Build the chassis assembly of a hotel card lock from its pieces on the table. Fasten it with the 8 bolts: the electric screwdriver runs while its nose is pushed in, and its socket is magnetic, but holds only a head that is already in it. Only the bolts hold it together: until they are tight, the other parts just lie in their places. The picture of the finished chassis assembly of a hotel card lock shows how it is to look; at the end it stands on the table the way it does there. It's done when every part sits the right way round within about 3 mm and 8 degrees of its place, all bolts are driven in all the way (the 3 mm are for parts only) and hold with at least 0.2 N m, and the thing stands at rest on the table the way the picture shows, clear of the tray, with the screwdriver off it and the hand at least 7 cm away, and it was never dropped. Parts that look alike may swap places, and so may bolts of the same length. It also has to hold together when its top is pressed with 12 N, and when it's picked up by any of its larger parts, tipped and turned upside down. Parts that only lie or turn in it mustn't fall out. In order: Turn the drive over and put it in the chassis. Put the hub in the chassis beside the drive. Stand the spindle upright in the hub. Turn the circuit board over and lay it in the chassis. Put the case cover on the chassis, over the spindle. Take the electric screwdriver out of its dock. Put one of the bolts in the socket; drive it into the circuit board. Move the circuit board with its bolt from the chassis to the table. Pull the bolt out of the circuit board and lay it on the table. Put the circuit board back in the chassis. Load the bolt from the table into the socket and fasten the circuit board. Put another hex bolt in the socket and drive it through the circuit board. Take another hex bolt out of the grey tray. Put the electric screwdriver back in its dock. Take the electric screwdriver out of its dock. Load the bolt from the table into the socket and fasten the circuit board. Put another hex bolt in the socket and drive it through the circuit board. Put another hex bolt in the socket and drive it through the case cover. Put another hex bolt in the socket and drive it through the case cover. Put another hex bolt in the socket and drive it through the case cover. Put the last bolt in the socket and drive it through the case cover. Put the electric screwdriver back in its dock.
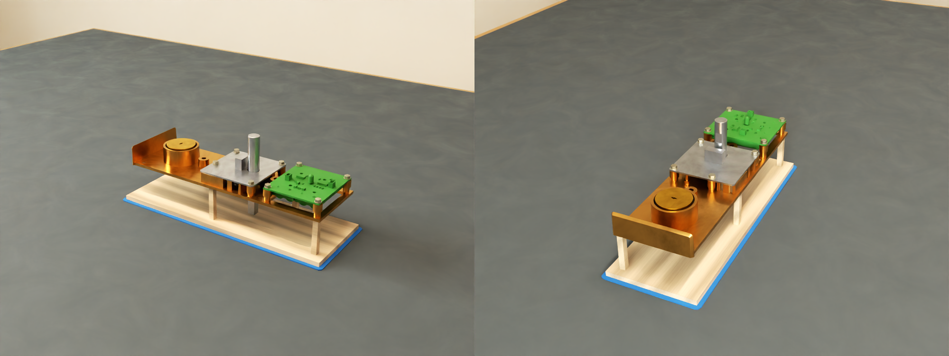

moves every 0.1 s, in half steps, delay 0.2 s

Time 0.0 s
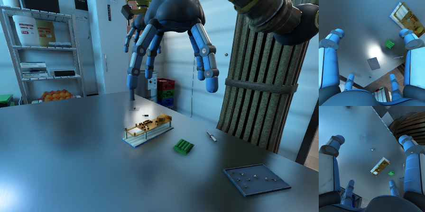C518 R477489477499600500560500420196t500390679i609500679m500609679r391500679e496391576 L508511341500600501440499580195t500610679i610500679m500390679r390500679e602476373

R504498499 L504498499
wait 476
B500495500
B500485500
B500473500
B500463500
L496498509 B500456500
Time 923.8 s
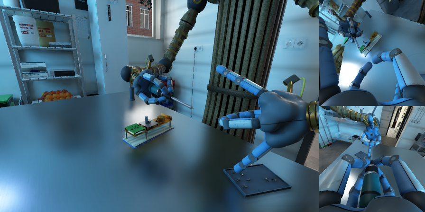C518 R505534387566526429429553454021t500480674i521499673m501520675r480499674e504511531 L550543349447543573582503558007t500514663i646500658m500487662r355500658e667493365

R469488506507492537500t499521486 L534518487468502480500
R470488504507492535500t499521486 L535514489470502479500
R470488504509492535500t499521486 L537512489469502477500e529464480
R471490506509492537500t499521486 L535508489469502477500
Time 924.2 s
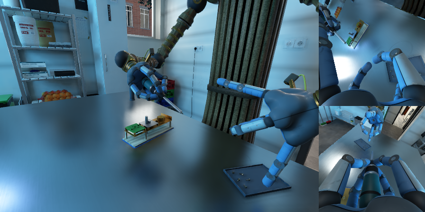C518 R498532388560547436420535451021t500480674i520499673m501520675r480499674e492503531 L558548345456567560583504556008t500514663i646500658m500486663r354500658e675488363

R473488505509490537500t499521486e447452490 L534506487470502479500
R471488506509488535500t499521486 L534504487468504480500
R470488504510486533500t499521486 L535504489467504478500
R470488504514484530500t499521486 L535508489469502477500
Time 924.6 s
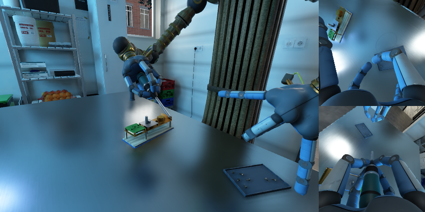C518 R491531388549567444417516447021t500480674i521499673m501520675r480499674e481493529 L566551341469585543584504554008t500514663i646500658m500486663r354500658e681480360

R470488504516482528500t499521486 L534514487471502477500
R470488504515480526500t499521486e450434455 L534524487471504477500e500474478
R468490504517478525500t499521486 L533534490470504479500
R468490504518478527500t499521486 L529546492472504481500
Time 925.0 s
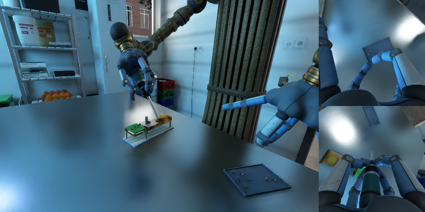C518 R484530389539581457422504437021t500480674i521499673m501520675r480499674e470481522 L574555337485596522586502552008t500514663i646500658m500486663r354500658e683474356

R472488503518478527500t499521486 L526556495479502484500
R472488501517478525500t499521486 L518562497484502489500
R470490502517478525500 L512562498488502492500
R472492503518478527500 L506556501e480516500
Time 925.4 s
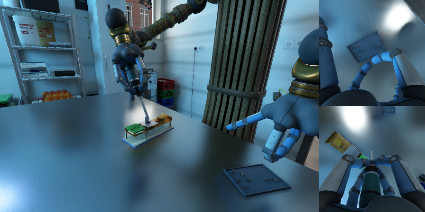C518 R477529389528593474434499425021t500480674i521499673m501520675r480499674e464468511 L580567334498600504587500550008t500514663i646500658m500486663r354500658e682475356

R473490505518478527500 L503546504
R472490503517480525500e490448451 L501532504
R474492503515480526500 L501520504
R478500502514482522500 L501508504
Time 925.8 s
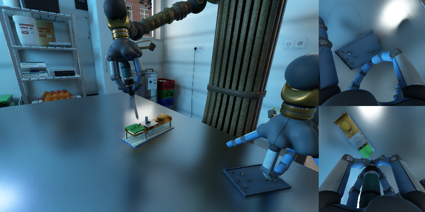C518 R470528390512599490448498415021t500480674i521499673m501520675r480499674e461457501 L581579333501600501587499549008t500514663i646500658m500486663r354500658e679478357

R482508503511486516500
R491514504506492511500
R493518503503496507500
R499516504
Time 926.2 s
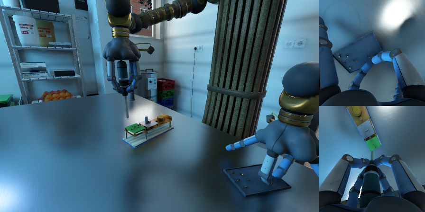C518 R465530390498600501459500409021t500480674i521499673m501520675r480499674e461452495 L581581334501600500587499549008t500514663i646500658m500486663r354500658e679479357

R501510504
hold
hold
hold
